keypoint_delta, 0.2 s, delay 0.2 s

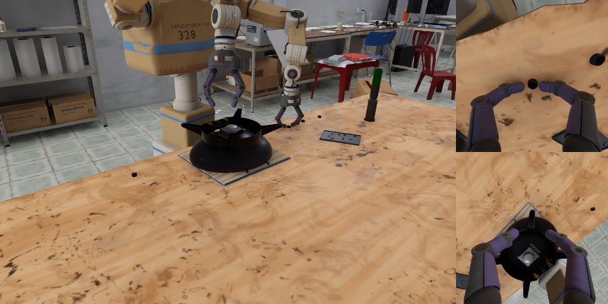R -15 305 972, -4 97 -22, -99 0 16, 46, tips 0 -31 146, 0 31 147. L 257 540 1366, 0 100 0, 93 0 37, 22, tips 0 19 130, 0 -19 131. Base. Camera 542, 0 43 90, 100 0 0

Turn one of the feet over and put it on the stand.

R500500500504500499495500500i500500500 L501502500504500501496501497t500500500i500500500 B500500500
